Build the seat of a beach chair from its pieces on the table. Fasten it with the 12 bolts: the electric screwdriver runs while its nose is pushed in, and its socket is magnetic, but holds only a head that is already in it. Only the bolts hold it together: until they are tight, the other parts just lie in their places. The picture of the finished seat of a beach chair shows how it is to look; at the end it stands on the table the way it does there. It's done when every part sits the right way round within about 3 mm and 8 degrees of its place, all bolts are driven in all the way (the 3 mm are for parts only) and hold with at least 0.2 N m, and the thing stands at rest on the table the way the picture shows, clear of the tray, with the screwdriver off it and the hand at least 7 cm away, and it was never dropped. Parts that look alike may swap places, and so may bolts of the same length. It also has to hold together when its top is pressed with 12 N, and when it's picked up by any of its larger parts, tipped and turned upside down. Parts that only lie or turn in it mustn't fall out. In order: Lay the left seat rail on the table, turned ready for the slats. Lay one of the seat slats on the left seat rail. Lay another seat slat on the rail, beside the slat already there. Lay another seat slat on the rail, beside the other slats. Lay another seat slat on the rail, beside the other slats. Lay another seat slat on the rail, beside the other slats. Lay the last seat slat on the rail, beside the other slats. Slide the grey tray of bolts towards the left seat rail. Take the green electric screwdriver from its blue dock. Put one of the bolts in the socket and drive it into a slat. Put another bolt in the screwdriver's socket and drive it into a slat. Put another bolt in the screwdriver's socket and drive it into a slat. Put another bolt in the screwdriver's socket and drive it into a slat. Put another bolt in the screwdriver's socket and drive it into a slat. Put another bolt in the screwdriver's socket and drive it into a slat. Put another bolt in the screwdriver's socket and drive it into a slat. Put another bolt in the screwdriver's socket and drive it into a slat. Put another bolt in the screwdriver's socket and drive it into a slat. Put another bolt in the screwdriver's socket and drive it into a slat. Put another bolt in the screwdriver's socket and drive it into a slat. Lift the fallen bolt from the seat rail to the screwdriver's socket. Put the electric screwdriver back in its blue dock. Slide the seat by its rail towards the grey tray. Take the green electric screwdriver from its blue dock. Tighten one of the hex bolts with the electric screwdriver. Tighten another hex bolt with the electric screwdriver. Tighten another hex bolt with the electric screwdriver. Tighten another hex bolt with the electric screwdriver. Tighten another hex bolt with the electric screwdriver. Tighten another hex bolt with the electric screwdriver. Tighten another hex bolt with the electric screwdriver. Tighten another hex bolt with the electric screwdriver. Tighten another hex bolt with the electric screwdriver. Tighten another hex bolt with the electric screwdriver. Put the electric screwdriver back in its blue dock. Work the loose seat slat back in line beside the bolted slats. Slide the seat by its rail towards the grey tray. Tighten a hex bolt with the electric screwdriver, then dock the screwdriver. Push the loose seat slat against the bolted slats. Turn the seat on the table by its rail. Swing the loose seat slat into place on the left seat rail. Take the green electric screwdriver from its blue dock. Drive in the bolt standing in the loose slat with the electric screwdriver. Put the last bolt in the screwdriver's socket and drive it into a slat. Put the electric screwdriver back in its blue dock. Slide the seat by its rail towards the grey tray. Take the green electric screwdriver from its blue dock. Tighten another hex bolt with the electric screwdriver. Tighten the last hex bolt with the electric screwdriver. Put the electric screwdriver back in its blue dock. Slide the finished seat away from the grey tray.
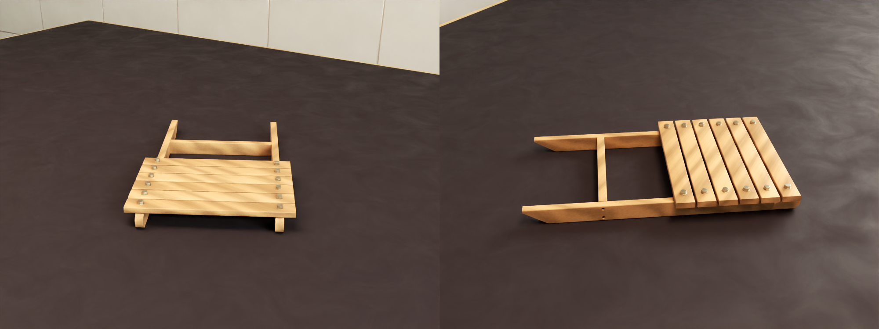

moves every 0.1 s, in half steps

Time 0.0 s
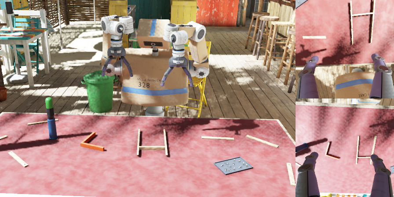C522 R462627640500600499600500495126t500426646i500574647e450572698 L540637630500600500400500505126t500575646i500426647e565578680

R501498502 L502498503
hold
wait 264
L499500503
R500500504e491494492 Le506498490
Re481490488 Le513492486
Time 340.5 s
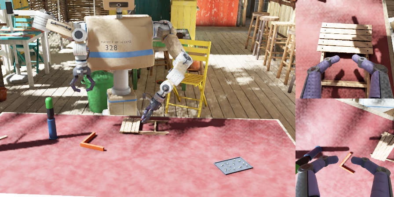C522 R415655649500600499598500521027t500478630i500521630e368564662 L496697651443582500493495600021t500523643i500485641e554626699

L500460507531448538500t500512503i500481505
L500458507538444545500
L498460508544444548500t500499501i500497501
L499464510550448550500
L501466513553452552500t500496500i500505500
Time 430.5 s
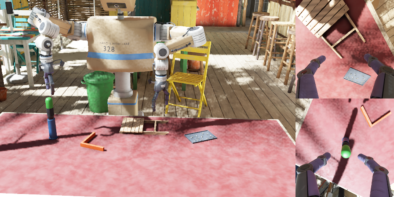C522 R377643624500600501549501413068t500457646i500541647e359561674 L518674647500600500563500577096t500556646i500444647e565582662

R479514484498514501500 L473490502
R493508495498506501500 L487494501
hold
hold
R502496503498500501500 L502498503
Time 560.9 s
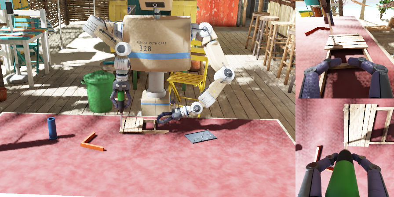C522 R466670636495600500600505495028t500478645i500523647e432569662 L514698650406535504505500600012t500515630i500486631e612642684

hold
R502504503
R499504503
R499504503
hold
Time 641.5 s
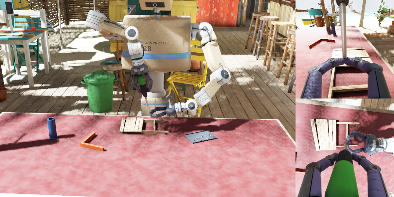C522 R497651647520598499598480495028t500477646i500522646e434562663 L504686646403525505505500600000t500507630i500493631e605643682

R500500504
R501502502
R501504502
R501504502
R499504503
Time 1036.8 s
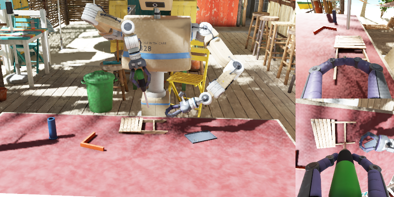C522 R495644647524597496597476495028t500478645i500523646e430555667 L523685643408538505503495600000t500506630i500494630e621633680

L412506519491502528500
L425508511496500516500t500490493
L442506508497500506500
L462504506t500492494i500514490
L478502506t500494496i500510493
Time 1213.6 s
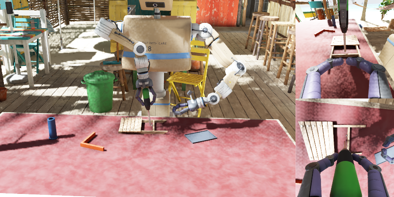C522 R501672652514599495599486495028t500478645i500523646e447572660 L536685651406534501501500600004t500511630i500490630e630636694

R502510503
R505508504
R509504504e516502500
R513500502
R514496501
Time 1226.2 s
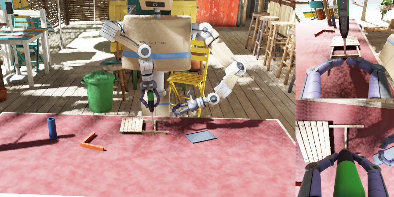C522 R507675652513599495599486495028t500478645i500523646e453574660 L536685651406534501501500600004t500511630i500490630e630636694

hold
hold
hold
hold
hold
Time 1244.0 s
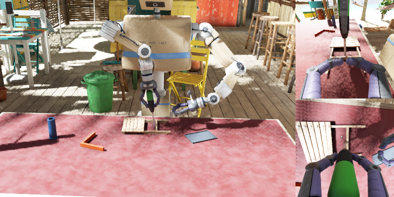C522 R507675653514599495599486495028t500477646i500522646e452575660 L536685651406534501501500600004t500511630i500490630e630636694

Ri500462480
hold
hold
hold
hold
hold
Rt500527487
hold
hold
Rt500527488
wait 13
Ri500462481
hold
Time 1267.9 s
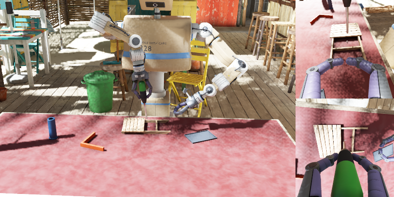C522 R496661655516599495599484495028t500478645i500523646e440564662 L538687649422562501505504600004t500511630i500490630e630632688

R489422474501500490500 L505500488491508429500
R492426470498500489500 L502500487492510426500e426458395
R492432470498500489500 L502502487492510426500e403438385
R495444475499500491500 L504504486493510428500e383418385
R497458483 L507504484496510429500e367412401
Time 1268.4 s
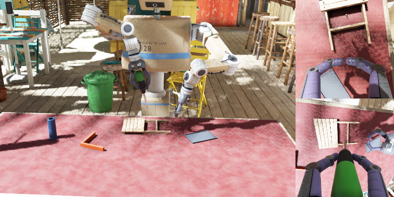C522 R494645647524597495597476495028t500478645i500523646e429556667 L541689645472596500516504599004t500511630i500490630e612619664

R498476492 L508502486498508441500e375424431
R499486498 L508502491497506455500e396436456
L505500497498504473500
L504498500
hold
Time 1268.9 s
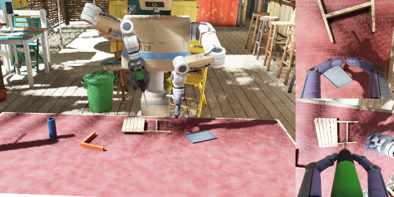C522 R494643647524597495597476495028t500478645i500523646e429554668 L543690643500600500521500598004t500511630i500490630e591607654

hold
hold
hold
B499493504
B498481510
R495496503499500498500 B497468516
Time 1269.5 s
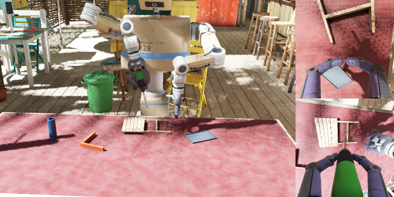C522 R493643647524597495597476496028t500478645i500523646e426554667 L542690643499600500519500598004t500511630i500490630e589607655

B496456521
B496446527
B495441530
B495437532
B495436532
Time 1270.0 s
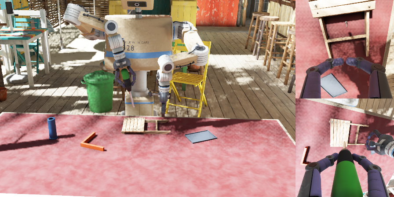C522 R473643648525597497597475505028t500478645i500523646e406555662 L522690650500600500510500600004t500511630i500490630e569607666

B495440529
B495447526
B496457521
B497470515
B499484508
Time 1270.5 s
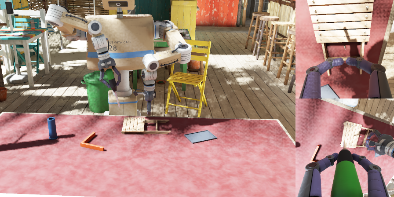C522 R455643647526597499596475514028t500478645i500523646e388555656 L503690653500600500501500600004t500511630i500490630e550607673

hold
hold
hold
hold
hold
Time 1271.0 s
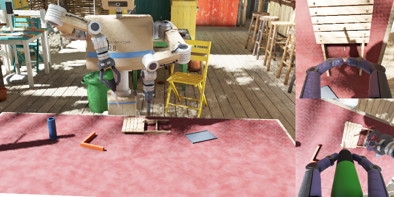C522 R455643647525597499596475514028t500478645i500523646e386555655 L503690653500600500501500600004t500511630i500490630e548607674

hold
hold
hold
Rt500526489
hold
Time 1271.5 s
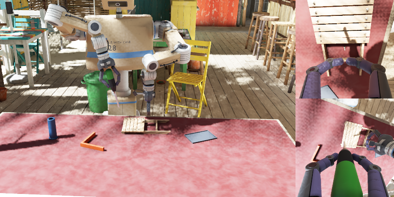C522 R455643647525597499596475514028t500478645i500523646e386555655 L503690653500600500501500600004t500511630i500490630e548607674

hold
hold
Rt500526488
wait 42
L501506502
L504526502e497502499
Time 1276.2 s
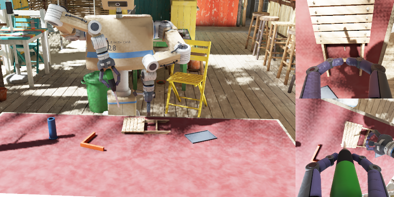C522 R454643647525597499596475514028t500478645i500522646e386555655 L503691653500600500501500600004t500511630i500490630e548607674

L504542502e495504499
L503548501e491506501
L501546502
L502536503498502501500
L503524505e498510501
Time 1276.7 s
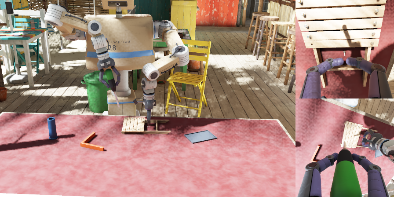C522 R454643647525597499596475514028t500478645i500522646e386554655 L504702653500600500501500600004t500511630i500490630e547610674

hold
L501500502
hold
hold
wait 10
L499502503
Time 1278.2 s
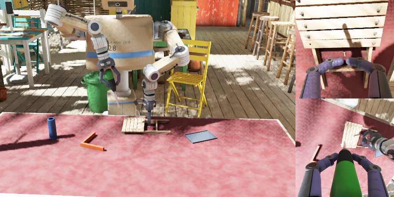C522 R455643647525597499596475514028t500478645i500522646e386555655 L504704653500600499502501600004t500511630i500490630e547610674

L498514501
L498522501
L499524503
L502518503
hold
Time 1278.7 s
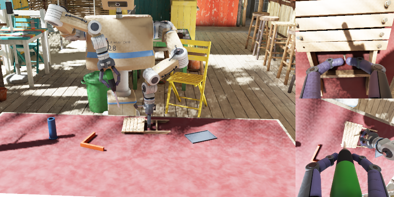C522 R454643647525597499596475514028t500478645i500522646e386555655 L504709653500600500502500600004t500511630i500490630e545613675

hold
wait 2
L499498503
L499500503
L498502504
L499504505
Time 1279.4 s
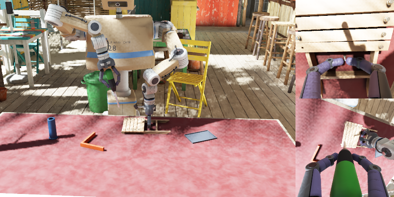C522 R455643647525597499596475514028t500478645i500522646e386555655 L504710653500600499502501600004t500511630i500490630e545614675

L500504504
L501502502
L500502500
hold
L499500503
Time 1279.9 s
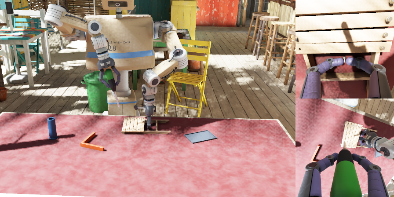C522 R455643647525597499596475514028t500478645i500522646e386555655 L504711653500600499502501600004t500511630i500490630e545614675

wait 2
Lt500498500i500502500
Lt500495500i500505500
L499498503
Lt500496501i500504501
Lt500499499i500503498
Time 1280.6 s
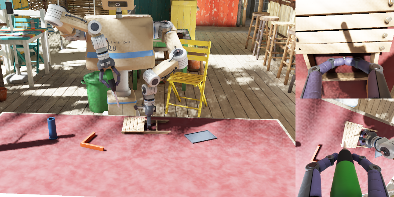C522 R454643647525597499596475514028t500478645i500522646e386555655 L504711653500600499502501600000t500507630i500493631e545614675

Lt500499498i500504497
Lt500497498i500506497
hold
Lt500496498
Li500507497
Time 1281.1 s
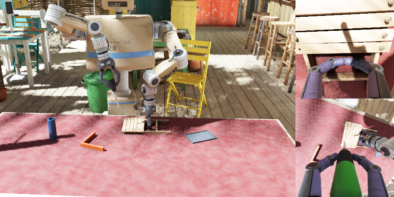C522 R454643647525597499596475514028t500478645i500522646e386555655 L504711653500600499502501600000t500507630i500493630e545614675

Lt500495497i500508496e500516507
Li500508495
Lt500494497i500509495
Lt500494496i500510494
Lt500493496
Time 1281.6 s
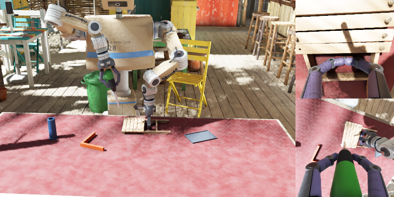C522 R454643647525597499596475514028t500478645i500522646e386555655 L504711653500600499502501600000t500507630i500494630e545616676

Li500511493
Lt500492495i500512492
Li500513492
hold
L501500502t500491494i500514491
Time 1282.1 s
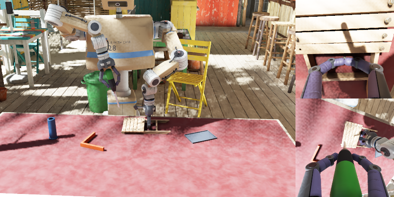C522 R454643647525597499596475514028t500478645i500522646e386555655 L504711653500600499502501600000t500507629i500494630e545616676

Li500515490
hold
Lt500491494i500516490
hold
Lt500493496i500512493
Lt500495497i500509495
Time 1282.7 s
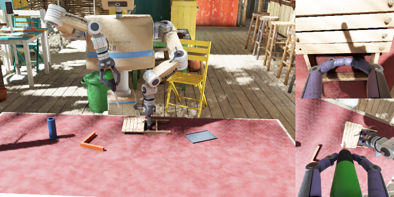C522 R454643647525597499596475514028t500478645i500522646e386555655 L504711653500600499502501600000t500506629i500494630e545616676

Ri500461480 Lt500498499i500505498
hold
hold
Li500504498
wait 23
L501486502
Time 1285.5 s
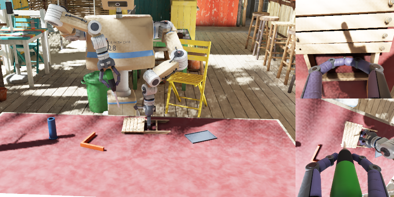C522 R454643647525597499596475514028t500478645i500522646e386555655 L504711653500600499502501600000t500507629i500494630e545616676

L501468502
L499446503
L499434505e509452483
L499430503i500505497e504434479
L501436502e502436483
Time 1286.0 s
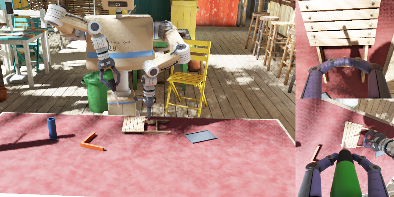C522 R455643647525597499596475514028t500478645i500522646e386555655 L504697653500600499502501600000t500507629i500494630e548607673

L500446500
L501460502e499466491
L501478502
L501488502
hold
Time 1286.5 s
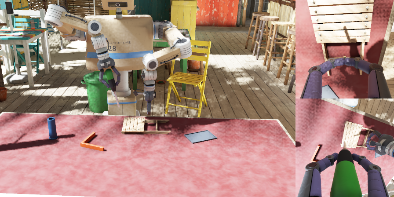C522 R454643647525597499596475514028t500478645i500522646e386555655 L504690653500600499502501600000t500507629i500494630e549599672

hold
hold
hold
L499498503
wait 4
B501506497
B502517492
B503530487
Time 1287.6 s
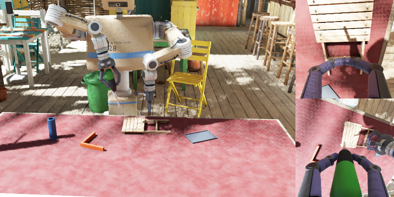C522 R456643647526597499596475513028t500478645i500522646e388555656 L505690653500600499503501600000t500507629i500494630e551599671

B505542481
B507551477
B508560473
B508563472
B508565471
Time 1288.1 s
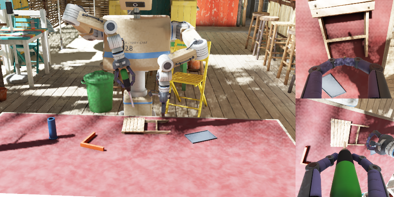C522 R474643648525597497597475506028t500478645i500522646e409555662 L524690650500600500510501599000t500507629i500494630e573599663

B508563472
B507556475
B506550478
B505539483
B503527488
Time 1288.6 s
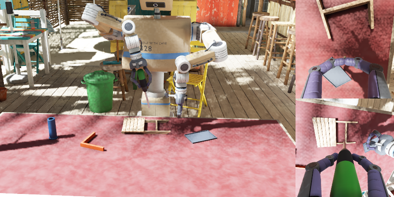C522 R497643646524597495597475497028t500478645i500522646e431555667 L547690643499600500520501598000t500507629i500494630e594599653

B501513494
hold
hold
hold
hold
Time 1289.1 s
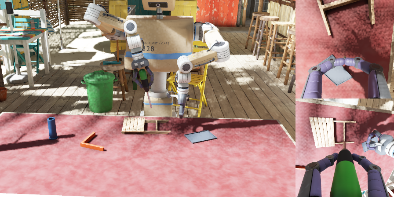C522 R499643646525597494597475496028t500478645i500522646e434555667 L549690643500600499521501598000t500507629i500494630e596599652

hold
hold
hold
hold
hold
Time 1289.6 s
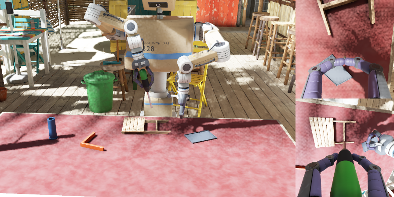C522 R499643646525597494597475496028t500478645i500522646e434555667 L549690643500600499521501598000t500507629i500494630e596599652

hold
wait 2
R495496503 L498482504499500503500
R490494503500502500500 L494466506500500507500e512478497
R490494503 L478466506501498522500
L457480506504496539500
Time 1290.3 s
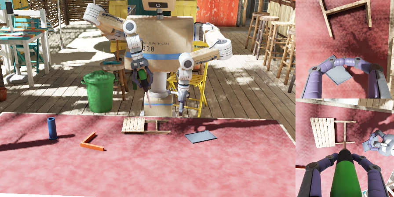C522 R498643646525597494597475495028t500478645i500522646e432555668 L546685643492600499520502598000t500507629i500494630e600596652

L442498508507492560500
L431506508509490580500e606570547
L428506507510490593500
L425498506511490600500t500498499
L427498505510490598500
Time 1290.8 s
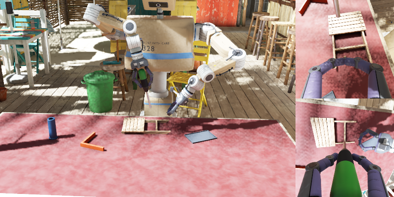C522 R498643646525597494597475495028t500478645i500522646e432555668 L527685645431572505511503599000t500507629i500495630e622614664

L428502503510492589500
L437506502508494569500
L442508504506496550500
L453508506504496530500
L465508507501498513500
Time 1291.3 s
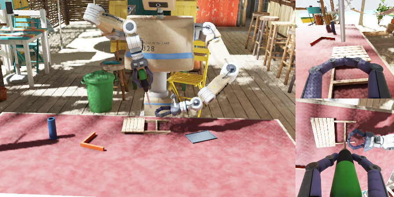C522 R498643646525597494597475495028t500478645i500522646e432555668 L510686646404526505506500600000t500506629i500495630e615634675

L479504503
L490500503
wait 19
Lt500498500
hold
hold
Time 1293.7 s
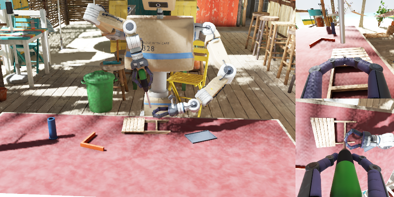C522 R498643646525597494597475495028t500478645i500522646e432555668 L507686646403524505505500600000t500506630i500495630e612636675

hold
Li500505496
hold
hold
hold
hold
hold
hold
hold
hold
hold
hold
hold
hold
hold
hold
hold
hold
hold
hold
hold
Li500506496
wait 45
Rt500527488
hold
hold
hold
hold
hold
hold
hold
hold
hold
hold
hold
hold
hold
hold
hold
hold
hold
hold
hold
hold
hold
hold
R500498504
R506512506
R508524507
R508526507
R505518504
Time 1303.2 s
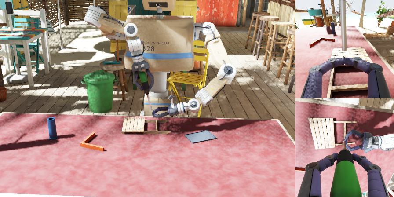C522 R499648647525597495597475495028t500478645i500522646e434558666 L507686646403524505505500600000t500506630i500495630e612636675

R502508503
L499496503
hold
hold
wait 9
R499498503
